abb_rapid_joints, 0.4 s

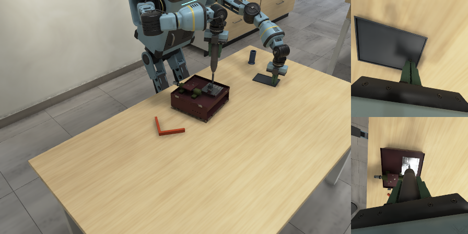R joints 120 41 -91 103 99 -93 123, 483 -191 1060, 0 0 -100, 87 49 1, 36. L joints 98 12 -119 35 -70 63 125, 636 224 776, -1 0 -100, 97 25 -1, 2. Torso joints 460. Base. Camera 1332 -1324 1768, -55 55 -62, 71 70 0
T_ROB_R: MoveAbsJ [120.1,41.1,-91.3,102.9,98.6,-93.4,123.0], vmax, fine, tool0;
T_ROB_R: g_MoveTo 36.0;
T_ROB_L: MoveAbsJ [98.1,12.2,-119.0,34.9,-69.8,63.0,124.7], vmax, fine, tool0;
T_ROB_L: g_MoveTo 1.6;
Set_torso [459.5];
Set_base [0.0,0.0,0.0];

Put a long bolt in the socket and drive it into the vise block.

T_ROB_R: MoveAbsJ [120.6,41.1,-92.8,103.3,98.5,-92.1,123.1], vmax, fine, tool0;
T_ROB_R: g_MoveTo 0.0;
T_ROB_L: MoveAbsJ [98.1,12.2,-119.0,34.9,-69.8,63.0,124.8], vmax, fine, tool0;
T_ROB_L: g_MoveTo 0.5;
Set_base [-0.1,0.1,0.0];
